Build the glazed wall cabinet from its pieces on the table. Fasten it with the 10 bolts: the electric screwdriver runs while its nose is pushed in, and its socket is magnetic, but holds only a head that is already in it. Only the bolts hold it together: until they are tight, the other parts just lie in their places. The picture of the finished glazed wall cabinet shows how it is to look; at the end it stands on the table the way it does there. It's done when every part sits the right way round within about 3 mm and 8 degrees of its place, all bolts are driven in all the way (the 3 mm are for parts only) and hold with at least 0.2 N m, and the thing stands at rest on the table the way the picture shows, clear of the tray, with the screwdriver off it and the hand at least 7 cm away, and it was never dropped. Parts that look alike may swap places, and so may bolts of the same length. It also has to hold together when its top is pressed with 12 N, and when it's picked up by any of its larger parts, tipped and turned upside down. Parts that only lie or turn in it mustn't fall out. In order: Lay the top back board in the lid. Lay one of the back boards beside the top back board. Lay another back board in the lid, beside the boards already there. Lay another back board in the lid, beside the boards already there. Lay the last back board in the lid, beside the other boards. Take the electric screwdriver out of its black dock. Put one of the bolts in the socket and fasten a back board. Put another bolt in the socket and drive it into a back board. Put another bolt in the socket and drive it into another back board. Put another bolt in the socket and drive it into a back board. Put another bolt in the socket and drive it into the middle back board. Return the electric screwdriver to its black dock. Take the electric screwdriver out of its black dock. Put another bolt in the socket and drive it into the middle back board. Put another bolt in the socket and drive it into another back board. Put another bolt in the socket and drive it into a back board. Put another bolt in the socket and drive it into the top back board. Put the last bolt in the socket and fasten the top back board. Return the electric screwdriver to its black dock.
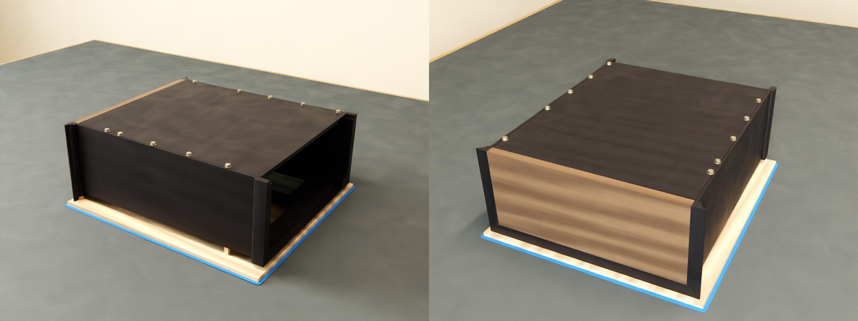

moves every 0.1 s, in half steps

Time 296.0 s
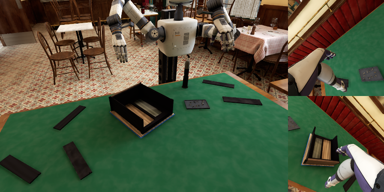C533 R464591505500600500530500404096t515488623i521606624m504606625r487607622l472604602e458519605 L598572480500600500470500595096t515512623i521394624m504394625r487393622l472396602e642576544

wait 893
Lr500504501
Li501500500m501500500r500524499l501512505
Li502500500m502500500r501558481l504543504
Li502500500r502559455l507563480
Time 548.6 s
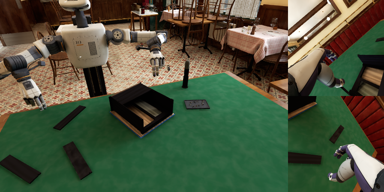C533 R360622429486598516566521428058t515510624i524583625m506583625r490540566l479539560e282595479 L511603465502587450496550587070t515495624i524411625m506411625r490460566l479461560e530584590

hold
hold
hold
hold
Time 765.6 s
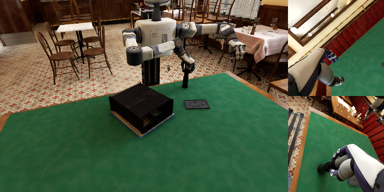C533 R574634537496600501597504478026t515523624i525562625m506565625r490543556l478542551e482587496 L640602504502587450497550587059t515491625i523415626m506420624r490460566l479461560e660582629

Lt500517500i494482500m499532472
Lt500519498i494482498m500532460
Li495489497m502519463
Rm500487495 Lt500507498m502507478
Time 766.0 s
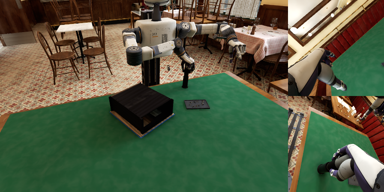C533 R574634537496600501597504478026t515523624i525562625m506565625r490543556l478542551e482587496 L640602504502587450497550587070t515510624i516395624m506456580r490460566l479461560e660582629

Lm500502493
Lm500500497
hold
Lm500500498
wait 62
Rt502524493
hold
hold
hold
hold
hold
Ri497486495
hold
hold
hold
hold
hold
hold
hold
hold
hold
hold
hold
hold
hold
hold
R500498500 L498502499t500489502i499510502
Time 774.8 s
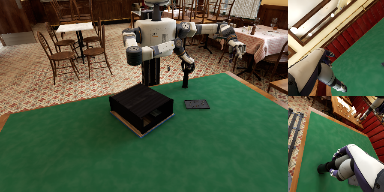C533 R574634537496600501597504478026t515523624i524562625m507565626r490543556l478542551e482587496 L640602504502587450497550587072t515513623i516394624m506457575r490460566l479461560e660582629

R500480500 L493508496502502501500t500483501i499518499
R500460500 L485514493504506501500t500485499i500516497
R500442500 L478522491508510502500t500489493i500512489
R498434499 L470528489508512502500t501489486i501512484
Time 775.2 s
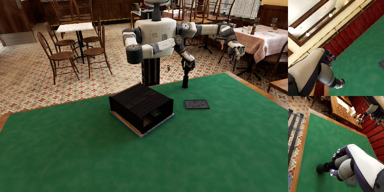C533 R574628537496600501597504478026t515523624i524562625m507565626r490543556l478542551e482583496 L637605503500588452500548588044t515494622i515414620m506457575r490460566l479461560e660584626

R500432500 L465534485510514503500t501490485i501511487
R500432500 L462538482512514502500t501489488i501510493
R501434502 L460542480512516502500t501488495i501509499
R499436498500502500500 L456544478512518502500t501490498i502512500
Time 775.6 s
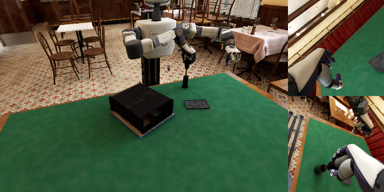C533 R574615537496600501597504478026t515523624i524562625m507564626r490543556l478542551e483576496 L629613500494591460508541591023t516480607i517429608m506457575r490460566l479461560e661590619

R492446479500512500500e489462501 L458544481512518502500t501490499i501512500e497526455
R482456455500522500500 L456544480512518502500i501505500
R473464437500532500500 L456548480514518502500i500505500
R469472430500536500500 L454548480514518502500t500495500
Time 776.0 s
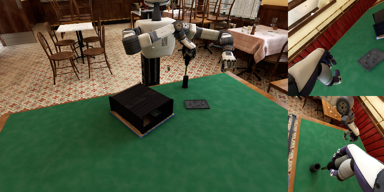C533 R571606529496600502594504465026t515523624i524562625m507564626r490543556l478542551e478570496 L620622496488594469520533592008t517470606i518438608m506457574r490460566l479461560e660596610

R468476427500540500500 L456544480513516500500t500500501i500502499
R466476427499540502500 L458544481513516500500t500499499i501506498m500500498r500500498l500500499
R466474427499540502500 L455546482513518500500t501495497i502509496m500500497r500500497l500500497
R467472429500538500500 L453546482513518500500t501490495i502511495m500500497r500500497
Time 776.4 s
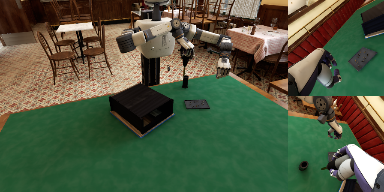C533 R564601515496600503581505441026t515523624i524562625m507564626r490543556l478542551e470567495 L612631492485597479531524592002t518467605i519445606m506457573r490460564l479461558e658602600

R470474428500538500500e470480503 L453546482513518500500t501491496i501507496m500500497r500500497l501500497
R469476430500538500500 L453546482513516500500t499501502i498492504m500500502r500500502l500500502
R467478429499538502500 L456546480513516498500m500500502r500500502l500500502
R465480429499538502500 L454544480513518498500
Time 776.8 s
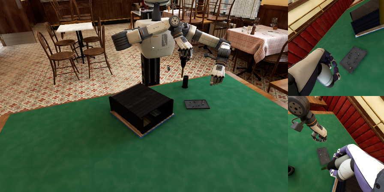C533 R558597500497600504562505422026t515523624i524562625m507564626r490543556l478542551e465564496 L602641489484598490542516589000t518463605i519444607m507457573r490460564l479461558e654607590

R466478427498538501500 L455544478513518498500t500501502m500500502r500500502l500500501
R468476427498540499500 L454546480513518498500l500500501
R469474430500540500500 L454544480511518497500
R469476430500538500500e491480503 L455542482512516495500
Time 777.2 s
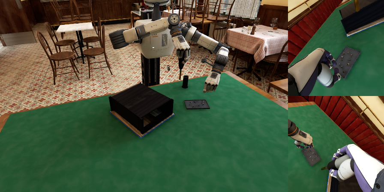C533 R552593487498600504542505409026t515523624i524562625m507564626r490543556l478542551e462562497 L594649486484599500552508585001t517465607i518441608m507457574r490460566l479461559e648612579

R467474429500538500500 L459542483510514495500
R465474431500538500500i497487496 L465540485509512497500
R466478433499538502500 L478538489507510498500
R470478434498536501500 L490534493
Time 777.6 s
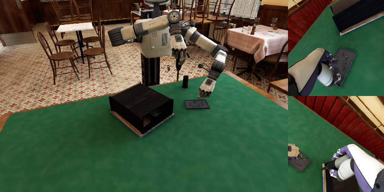C533 R545588471499600505513505401026t515522624i524562626m507564626r490543556l478542551e461558497 L586658482488599509561500580001t517464607i518441608m507457574r490460566l479461559e641614571

R477480445498530501500 L497528497
R481484459500524500500 L498522501
R488490478500514500500
L500504500
